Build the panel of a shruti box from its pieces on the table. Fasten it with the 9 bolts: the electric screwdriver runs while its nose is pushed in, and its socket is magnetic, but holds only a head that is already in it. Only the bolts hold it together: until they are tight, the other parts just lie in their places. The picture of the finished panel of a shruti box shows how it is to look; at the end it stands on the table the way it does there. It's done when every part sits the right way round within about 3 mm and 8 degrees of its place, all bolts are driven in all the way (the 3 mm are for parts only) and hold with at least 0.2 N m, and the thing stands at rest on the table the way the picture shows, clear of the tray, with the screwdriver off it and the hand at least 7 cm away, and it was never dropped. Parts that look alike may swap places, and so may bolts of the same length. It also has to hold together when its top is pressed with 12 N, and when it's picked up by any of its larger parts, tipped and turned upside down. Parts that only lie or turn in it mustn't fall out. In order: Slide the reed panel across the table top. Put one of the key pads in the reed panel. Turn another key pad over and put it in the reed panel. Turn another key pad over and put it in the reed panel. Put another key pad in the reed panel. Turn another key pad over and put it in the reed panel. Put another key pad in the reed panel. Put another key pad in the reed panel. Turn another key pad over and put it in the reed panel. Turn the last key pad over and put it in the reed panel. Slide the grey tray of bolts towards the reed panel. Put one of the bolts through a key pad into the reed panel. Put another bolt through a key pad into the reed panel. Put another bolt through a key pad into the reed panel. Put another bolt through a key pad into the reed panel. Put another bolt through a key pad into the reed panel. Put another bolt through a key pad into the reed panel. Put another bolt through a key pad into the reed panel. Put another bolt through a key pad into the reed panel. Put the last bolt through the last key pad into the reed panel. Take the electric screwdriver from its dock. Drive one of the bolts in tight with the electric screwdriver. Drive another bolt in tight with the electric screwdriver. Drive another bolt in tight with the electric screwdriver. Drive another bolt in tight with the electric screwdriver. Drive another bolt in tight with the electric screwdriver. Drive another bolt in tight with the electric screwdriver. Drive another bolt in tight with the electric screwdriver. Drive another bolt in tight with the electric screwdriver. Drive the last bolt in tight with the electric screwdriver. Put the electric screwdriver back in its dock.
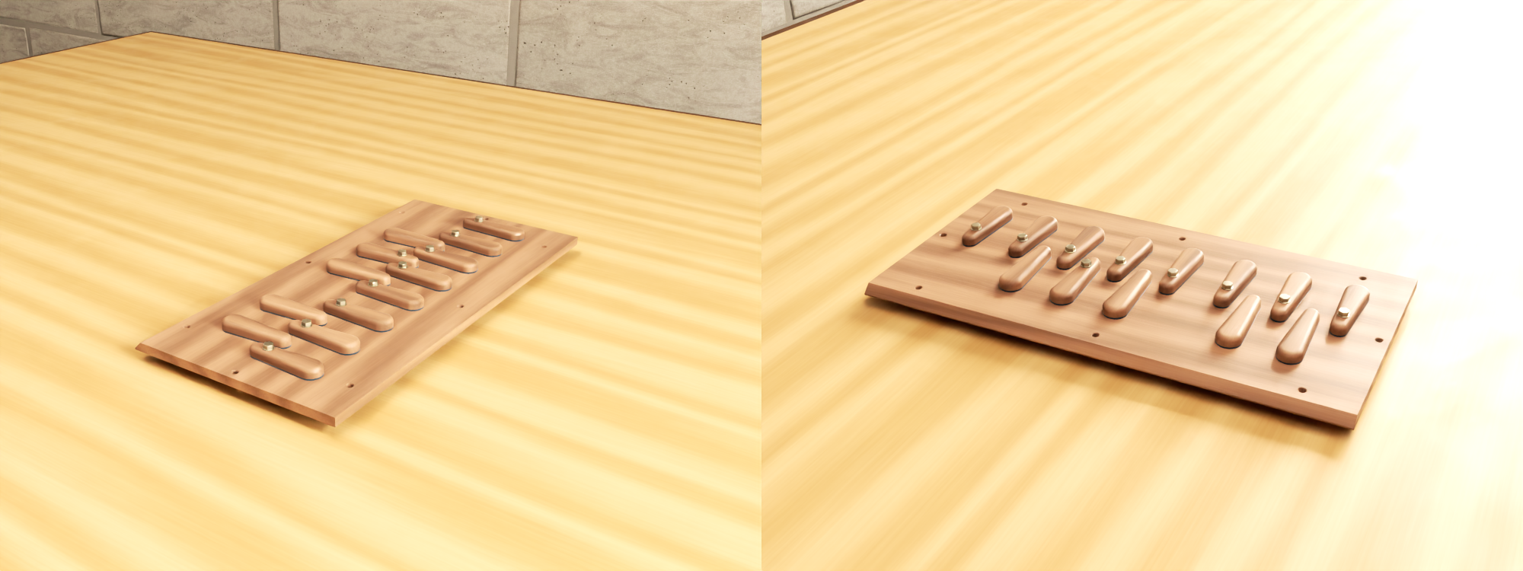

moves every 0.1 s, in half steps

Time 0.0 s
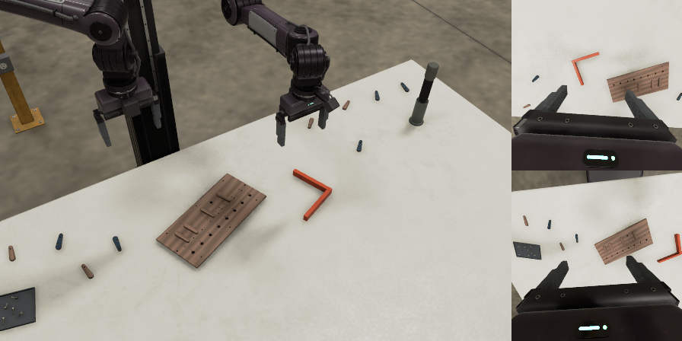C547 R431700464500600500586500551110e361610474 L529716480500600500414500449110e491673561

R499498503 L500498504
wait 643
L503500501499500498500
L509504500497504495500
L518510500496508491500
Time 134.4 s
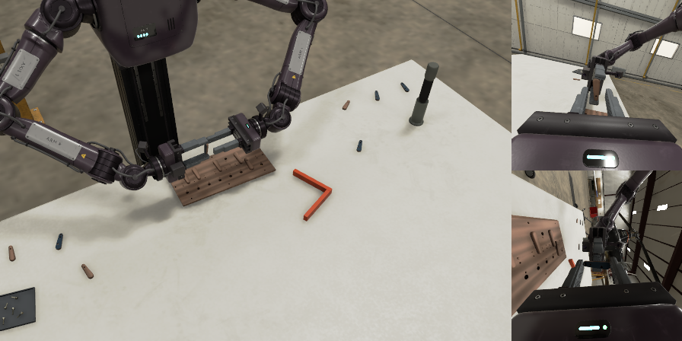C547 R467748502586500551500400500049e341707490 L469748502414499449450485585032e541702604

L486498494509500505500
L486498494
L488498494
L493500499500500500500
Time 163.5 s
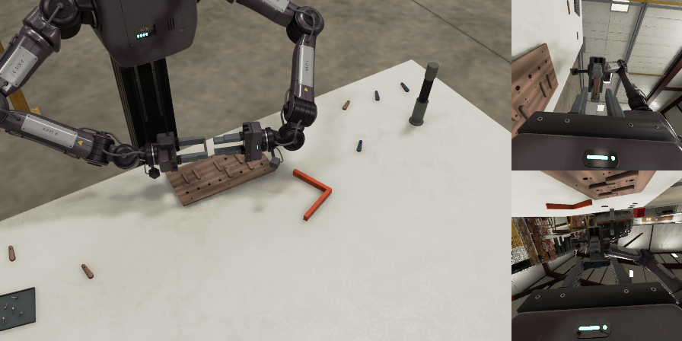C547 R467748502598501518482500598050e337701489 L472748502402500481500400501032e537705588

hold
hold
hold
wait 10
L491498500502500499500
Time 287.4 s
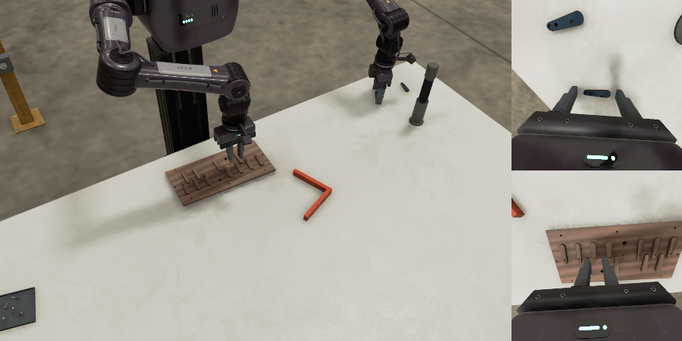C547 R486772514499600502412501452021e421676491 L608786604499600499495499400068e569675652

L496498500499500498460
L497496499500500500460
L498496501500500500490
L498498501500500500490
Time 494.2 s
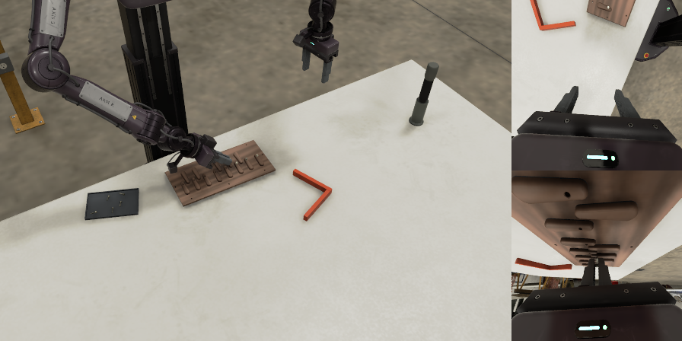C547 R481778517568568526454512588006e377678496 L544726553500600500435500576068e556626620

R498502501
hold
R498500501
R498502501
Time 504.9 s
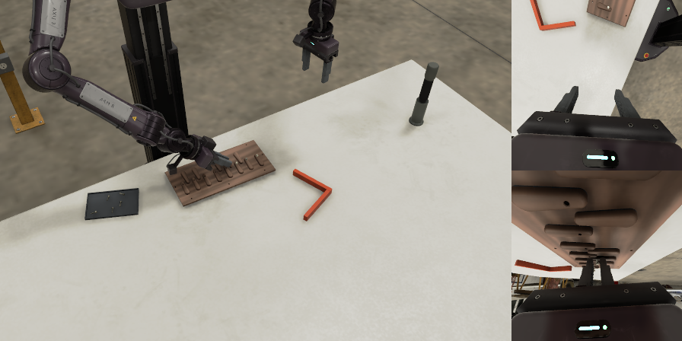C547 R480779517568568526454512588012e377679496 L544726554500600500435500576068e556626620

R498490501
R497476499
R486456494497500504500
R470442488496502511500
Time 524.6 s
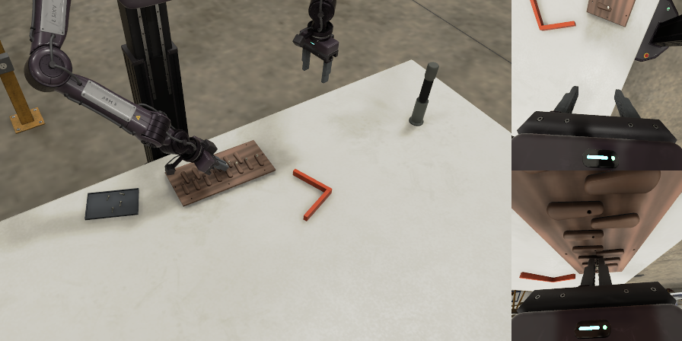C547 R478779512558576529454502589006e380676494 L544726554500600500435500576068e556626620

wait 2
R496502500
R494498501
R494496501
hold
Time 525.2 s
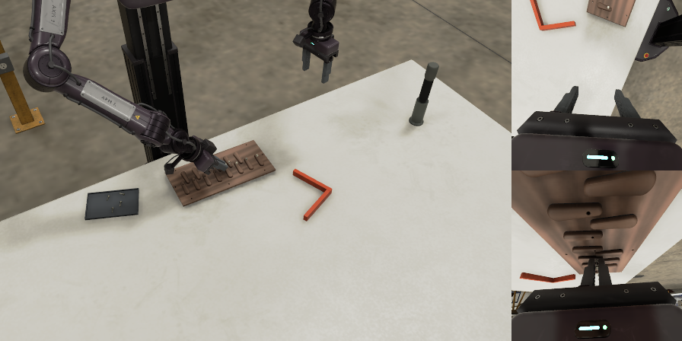C547 R477778512558576529454502589006e379676494 L544726553499600500435500576068e556626620

R498498501
R498500501
hold
R498502501
hold
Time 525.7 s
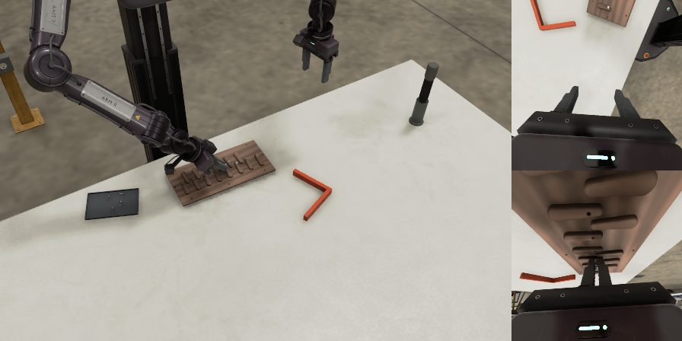C547 R477779512558576529454502589006e380676494 L544726553500600500435500576068e556626620

R498502501
hold
R496500502
R496500502
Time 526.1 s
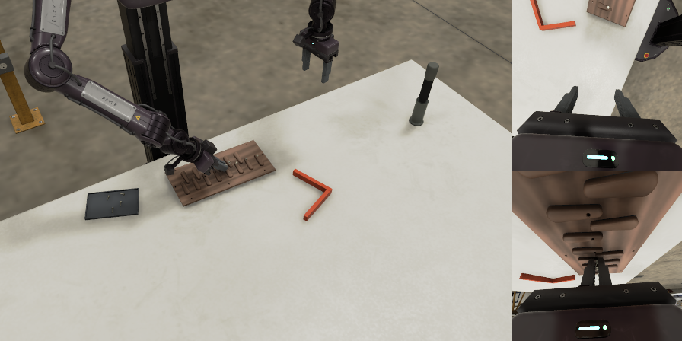C547 R477779512558576529454502589006e380676494 L544726553500600500435500576068e556626620

hold
hold
hold
hold
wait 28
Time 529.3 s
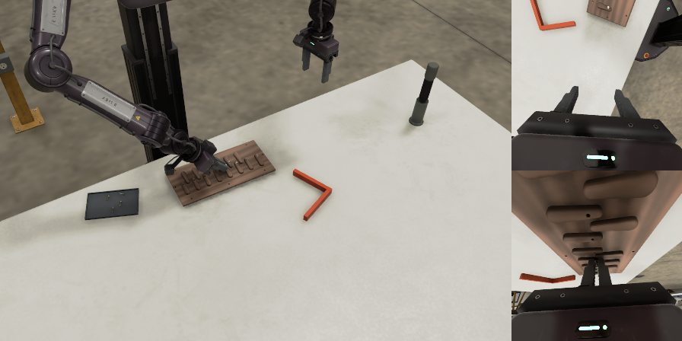C547 R477779512558576529454502589006e380676494 L544726553500600500435500576068e556626620

hold
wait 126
R498500501500500500515
R498500501500500500506
R498498501
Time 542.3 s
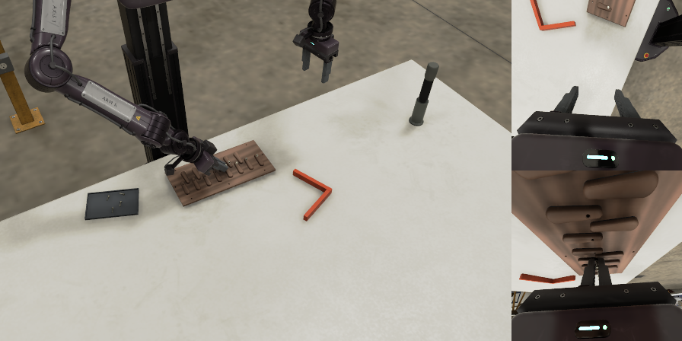C547 R477780512558576529454502589006e380676494 L544726553500600500435500576068e556626620

hold
hold
hold
hold
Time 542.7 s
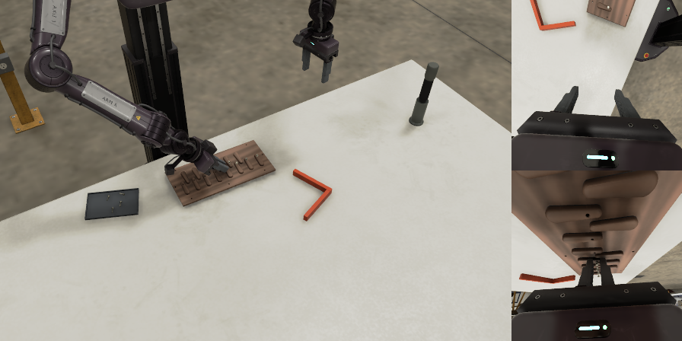C547 R477779512558576529454502589012e380676494 L544726554500600500435500576068e556626620

R497490499
R497476499
R497460499
R498448501
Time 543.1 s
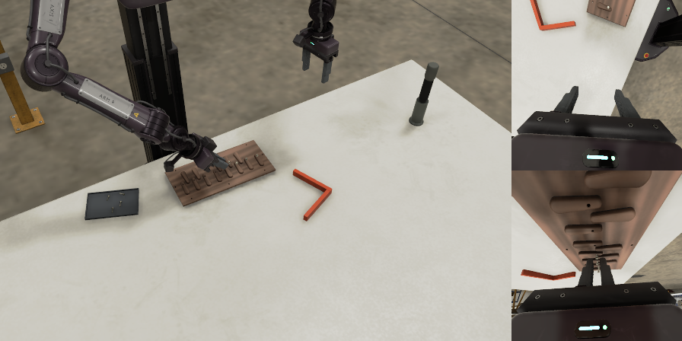C547 R477774512558576528454502589012e378674492 L544726553499600500435500576068e556626620

R496454502e490476485
R496468502
hold
R498496501
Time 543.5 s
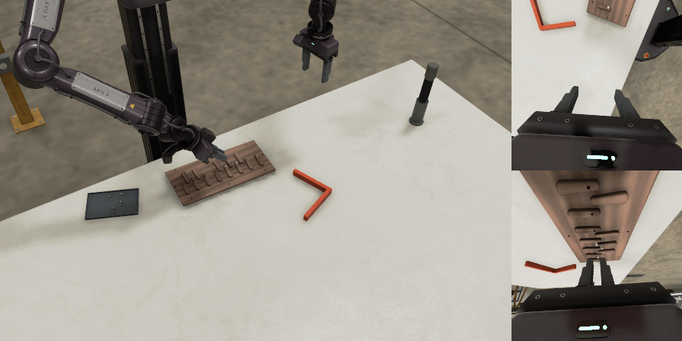C547 R477767512558576528454502589012e375670490 L544726554500600500435500576068e556626620

R498498501
hold
hold
hold
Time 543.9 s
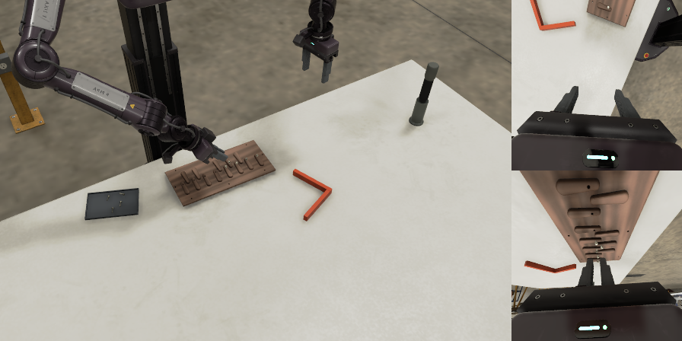C547 R477767512558576529454502589012e375670490 L544726553500600500435500576068e556626620

hold
Re498510505
Re490522516
Re488528521
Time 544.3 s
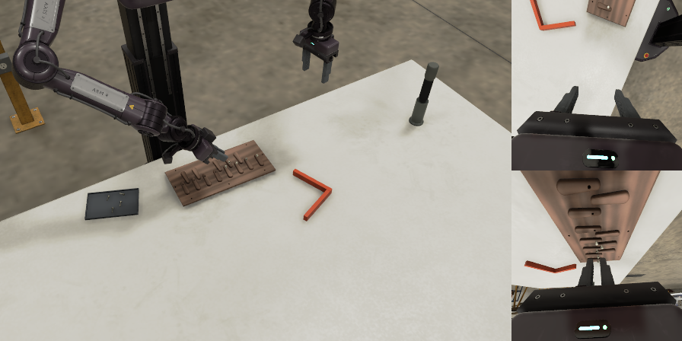C547 R477767512558576528454502589012e374672492 L544726553500600500435500576068e556627620

Re489528523
Re492528524
Re493524519
hold
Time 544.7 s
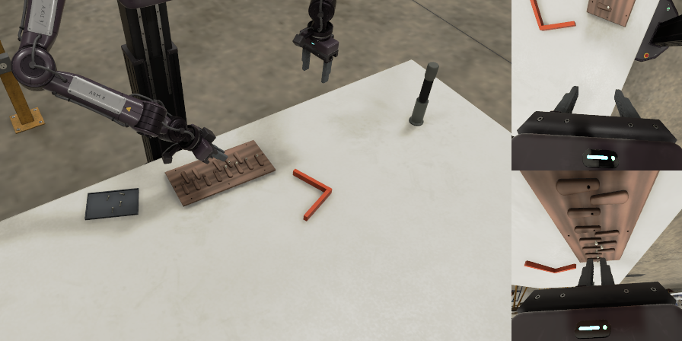C547 R477767512558576529454502589012e371678497 L544726554500600500435500576068e556627620

hold
hold
hold
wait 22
R492500497496500502509
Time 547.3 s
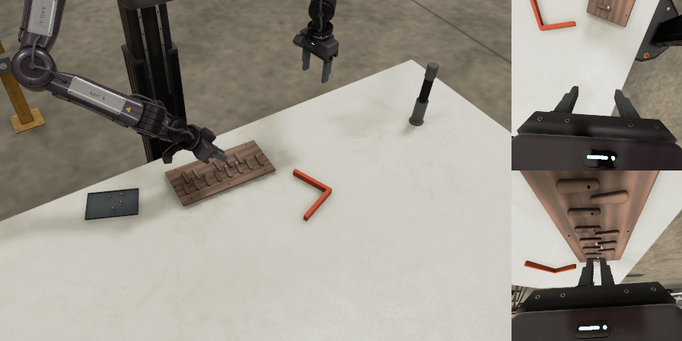C547 R477767512558576529454502589012e371678497 L544726553500600500435500576068e556627620

R479500493490496503500
R457502481478490504500
R432506469463484507500
R415508461456480510500
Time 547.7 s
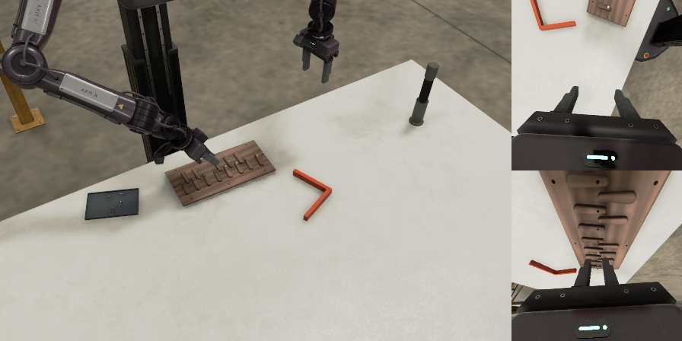C547 R469768508553582519447515584021e365675496 L544726553499600500435500576068e556627620

R406508457451476515500
R405506455451474517500
R403506456451474519500
R403506456453472523500
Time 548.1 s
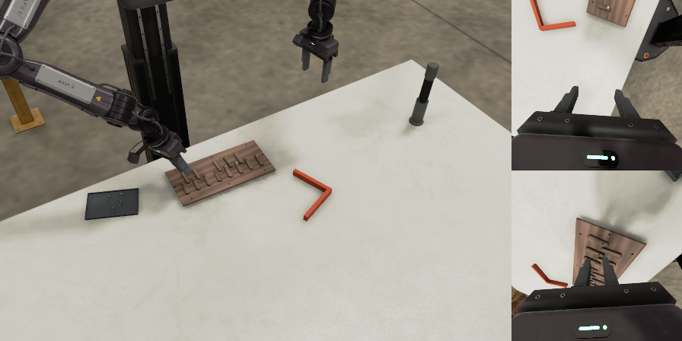C547 R448770497541591495429535562021e353667495 L544725553500600500435500576068e556627620

R403506456455472526500
R403504456458472527500e471470500
R403504456459472531500
R403504456461472534500
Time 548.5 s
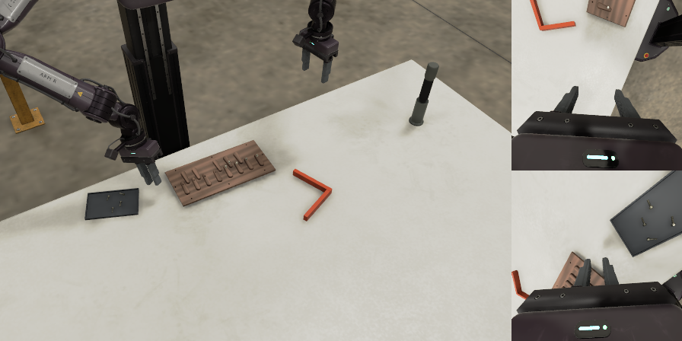C547 R429771488527593475413535536021e346661496 L544726553500600500435500576068e556627620

R403504456464474535500
R404502458465474537500
R408502460466474541500
R424512466474480535500e508496494
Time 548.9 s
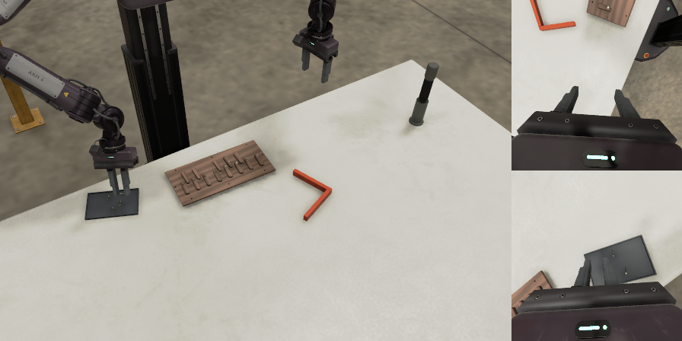C547 R408772479508588453401514509021e342657497 L544725553500600500435500576068e556627620

R449528478484488521500
R475536490492494511500
R491534500
R499524503
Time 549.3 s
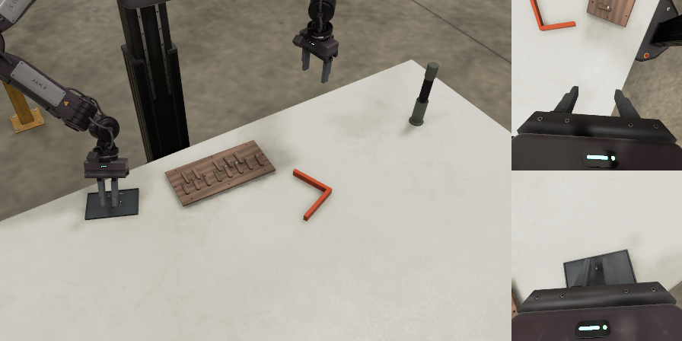C547 R398779474500583444400500500021e346660496 L544726553500600500435500576068e556626620

R499510503
hold
hold
hold
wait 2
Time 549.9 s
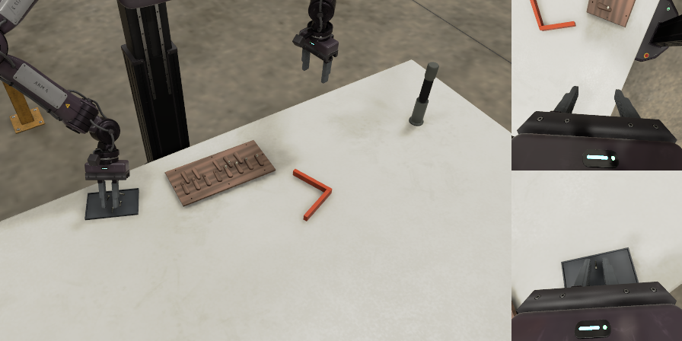C547 R398780474500583444400500500021e347661496 L544725553500600500435500576068e556626620

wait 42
R499500503
R502504504498498501500
R504510505498496501500
R504512503
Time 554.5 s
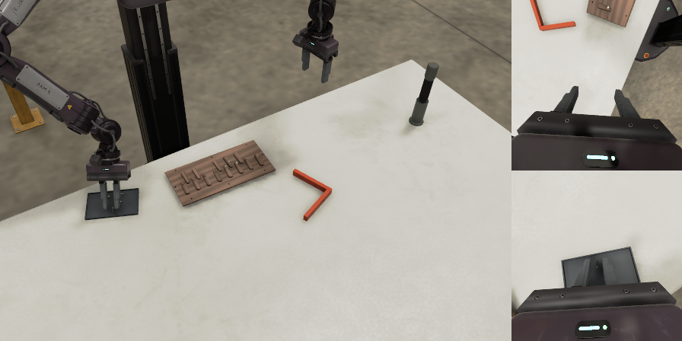C547 R399781475501583444400500498021e348662496 L544725553500600500435500576068e556626620

R499512503
R496510502
R496508502
R499504503
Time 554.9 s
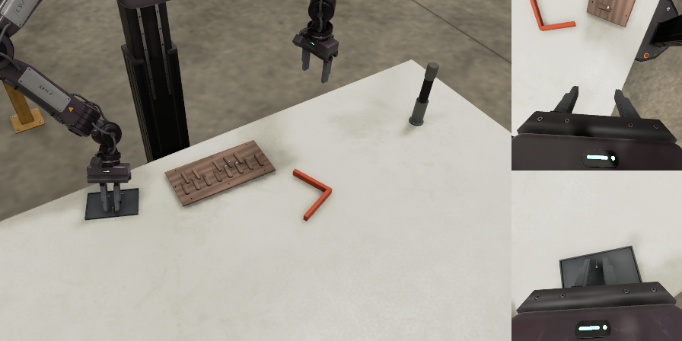C547 R399784474501583444400500498021e349663496 L544725553500600500435500576068e556626620

R499502503500500500479
hold
hold
hold
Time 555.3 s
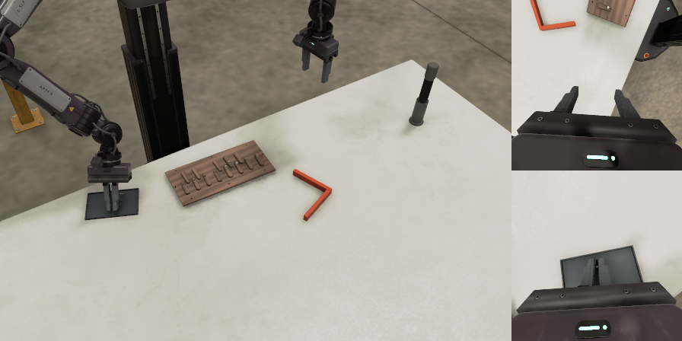C547 R399784475501582443400500498006e349663496 L544726553500600500435500576068e556626620

hold
hold
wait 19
R498490501
R499472503502500499500
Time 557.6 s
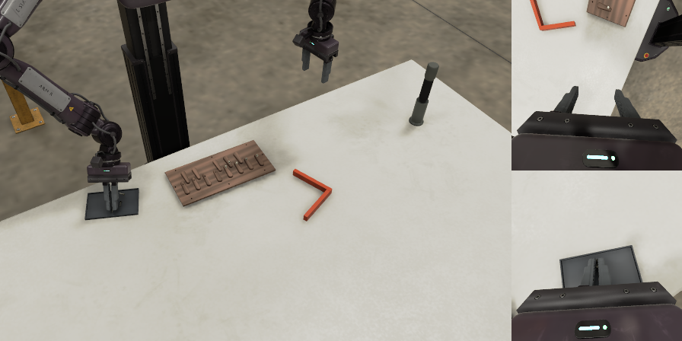C547 R399783475501583444400500498006e349663496 L544726553500600500435500576068e556626620

R518452509506504490500
R540440518514510478500
R570456530526520463500
R594484543538528450500e498500501
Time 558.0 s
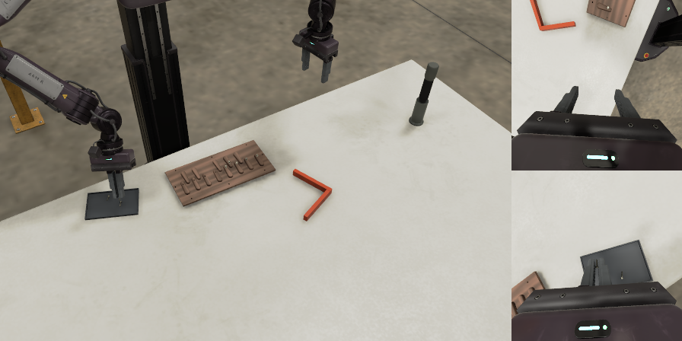C547 R408773479511588453402516508006e342657497 L544725553500600500435500576068e556626620

R607498551546532449500
R609496552552534451500
R606496553556534455500
R608496552559532461500
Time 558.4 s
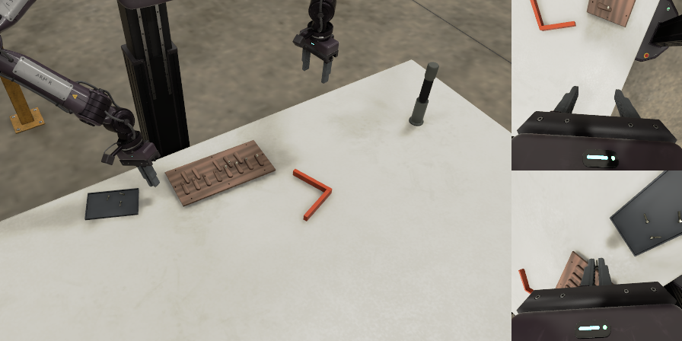C547 R432772490536591482419540543006e345661497 L544726553500600500435500576068e556627620

R606496553561532466500e546532489
R606494553565532469500
R605492552567530474500
R600492551567526479500
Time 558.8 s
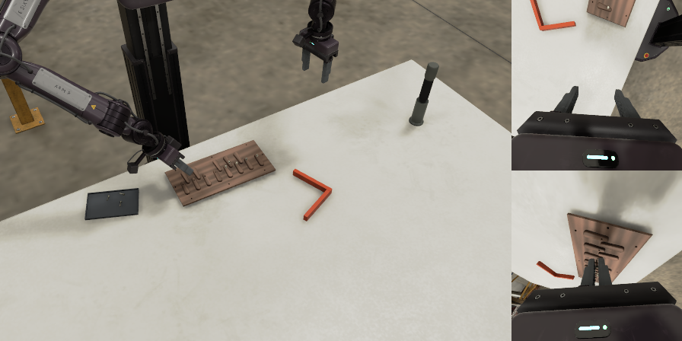C547 R456771501556581514443526578006e356669496 L544725553500600500435500576068e556627620

R582502540557520486500
R556518529542514491500
R530526517522508496500
R508530507
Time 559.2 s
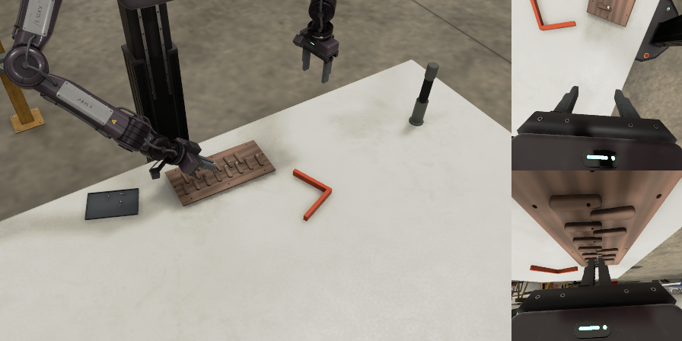C547 R470774508565569533454501589006e367678498 L544726553500600500435500576068e556627620

R500520500499500498500
hold
R498500501500500500500
hold
hold
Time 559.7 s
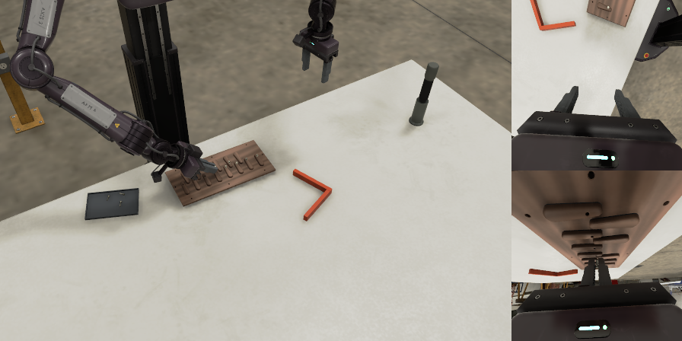C547 R470777508565569533454501589006e368680499 L544726553500600500435500576068e556627620

hold
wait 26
R498502501
R498506501
R496506502
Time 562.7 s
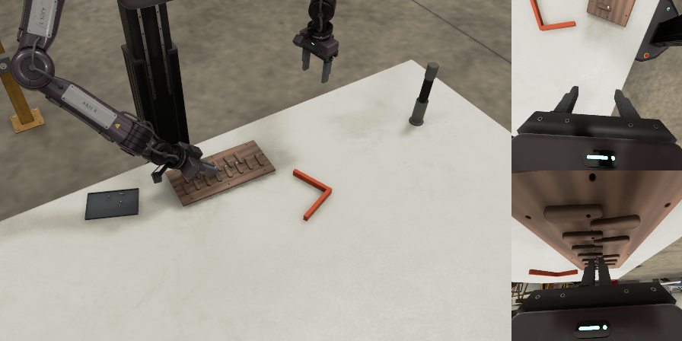C547 R470778508565569533454502589006e369680499 L544726553500600500435500576068e556627620

R496504502
hold
R498500501
R498502501
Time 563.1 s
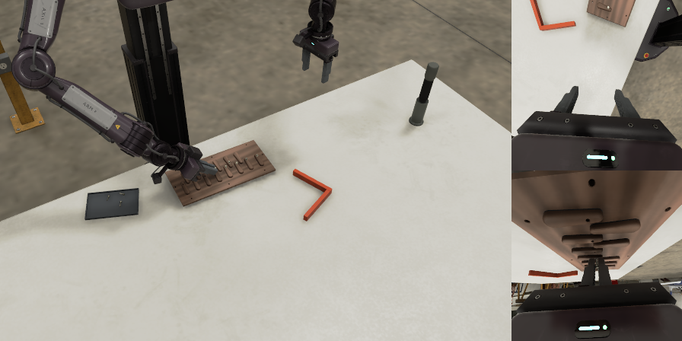C547 R470778508565569533454502589006e369680499 L544726553500600500435500576068e556627620

hold
R498502501
R498502501
hold
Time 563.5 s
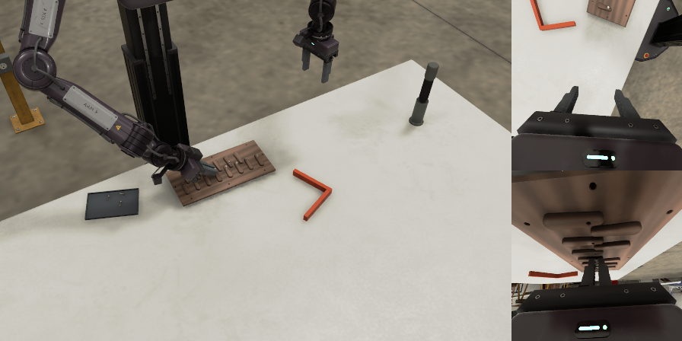C547 R470779508565569533454502589006e369681499 L544726553500600500435500576068e556627620

hold
R498500501
hold
hold
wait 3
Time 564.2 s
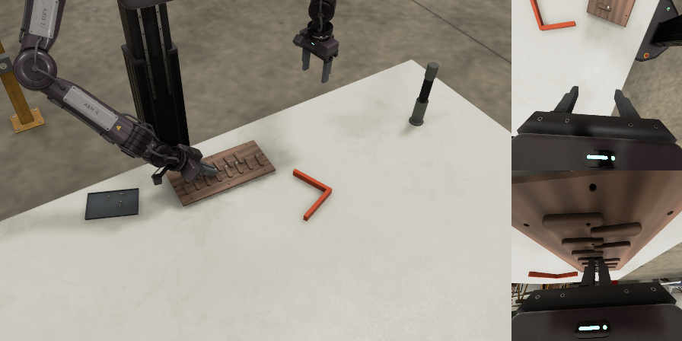C547 R470779508565569533454502589006e370681499 L544726553500600500435500576068e556627620

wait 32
R498498501500500500514
R498498501500500500506
hold
hold
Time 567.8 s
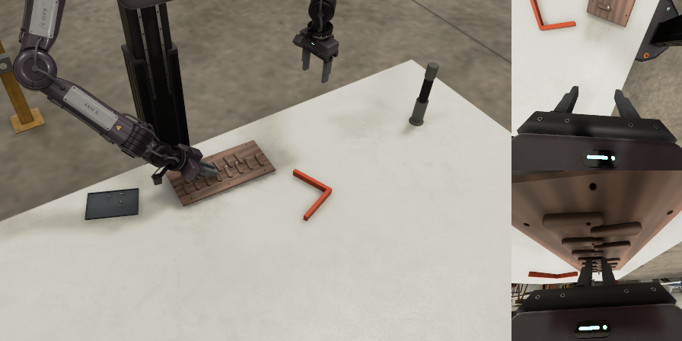C547 R470779508565569533454501589013e370681499 L544726553500600500435500576068e556627620

hold
R496486502
R496470500497500499509
R483452493487498502500e469468482
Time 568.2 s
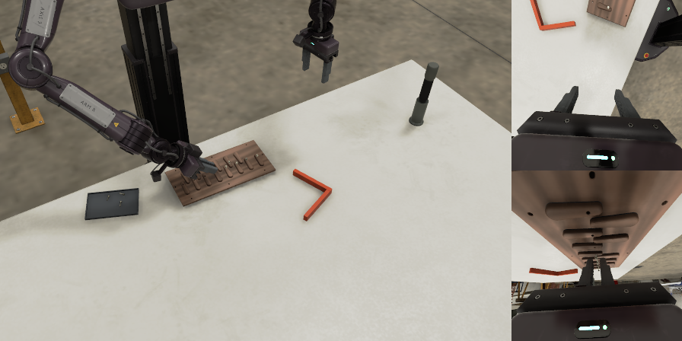C547 R470776508565569532454502589012e368679499 L544726553500600500435500576068e556627620

R464442486476494505500
R434464474456484510500
R407494465438476519500
R396508459432472524500
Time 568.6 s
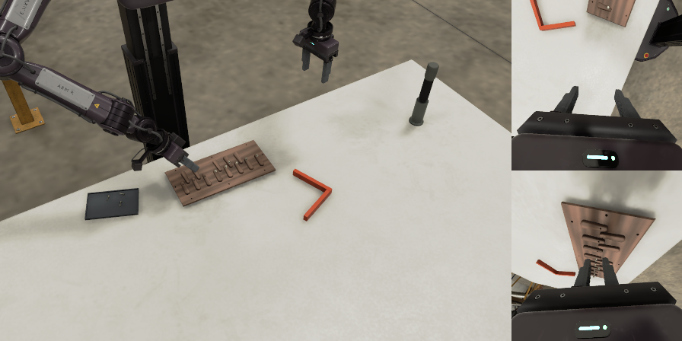C547 R453769501553584510440529575021e355669495 L544726553500600500435500576068e556627620

R397510457432470529500
R395512457435468536500
R394508456440468540500e478472500
R394506456443468543500
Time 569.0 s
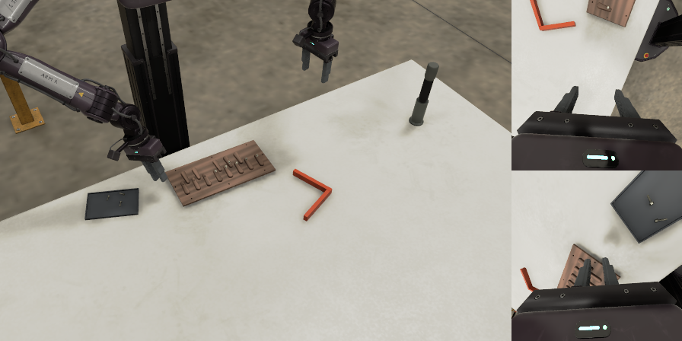C547 R430771491530592477416537539021e347662496 L544725553500600500435500576068e556626620

R394506456446466548500
R392506456451468555500
R397506461457470554500
R422518471470478543500e524506486
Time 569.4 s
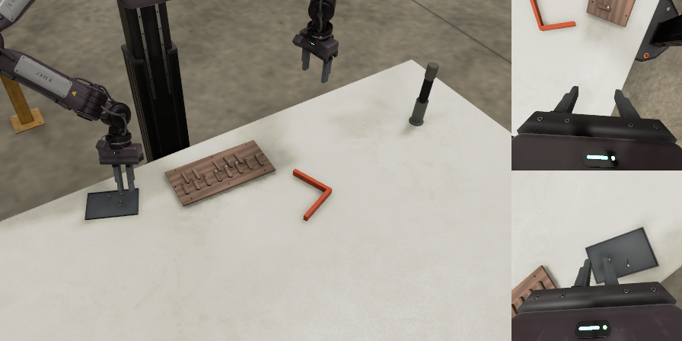C547 R410772483506587452401512510021e345659496 L544726553500600500435500576068e556626620

R452532483480488527500
R478536491491494513500
R493534499
R499520503
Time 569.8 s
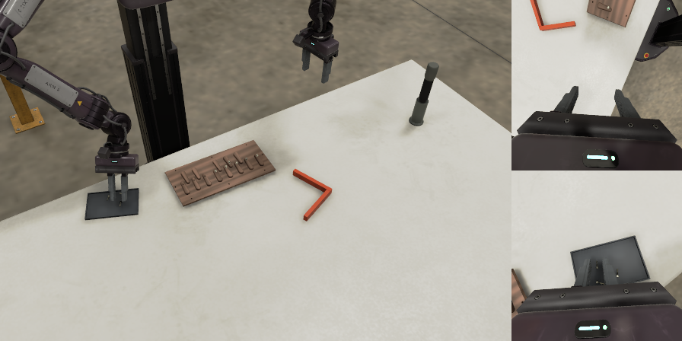C547 R403780480498583445400500504021e351663494 L544726553500600500435500576068e556627620

hold
hold
hold
hold
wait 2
